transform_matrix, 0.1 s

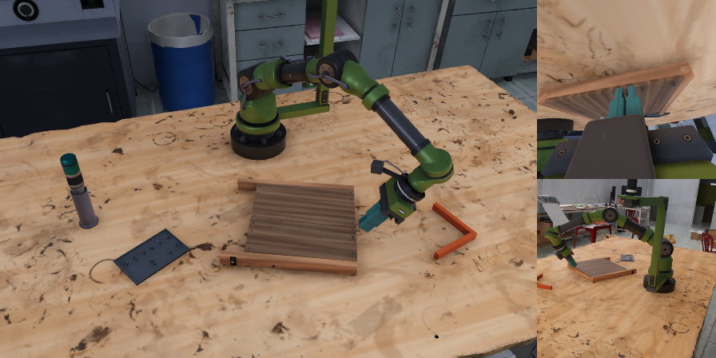R 466 126 59, -22 -52 -82, 92 -40 1, 6. Camera 1163 -335 857, -74 23 -64, 30 95 0
matrix: 0.333 0.917 -0.221 0.466 0.753 -0.399 -0.523 0.126 -0.567 0.008 -0.823 0.059; gripper: 0.006

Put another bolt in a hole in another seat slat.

matrix: 0.329 0.917 -0.227 0.466 0.753 -0.400 -0.523 0.126 -0.570 0.001 -0.822 0.058; gripper: 0.000
